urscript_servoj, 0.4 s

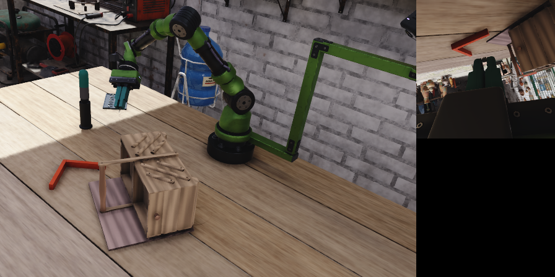R joints 31 38 -54 106 30 114 8, 260 -299 147, 61 42 -68, -46 88 13, 6. Camera 1016 626 708, -71 -51 -49, -63 77 12
servoj([0.5372, 0.6608, -0.9430, 1.8478, 0.5251, 1.9881, 0.1363])
rq_move(238)

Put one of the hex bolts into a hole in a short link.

servoj([0.4219, 0.5654, -0.8808, 1.8167, 0.3669, 1.9767, 0.0965])
rq_move(255)
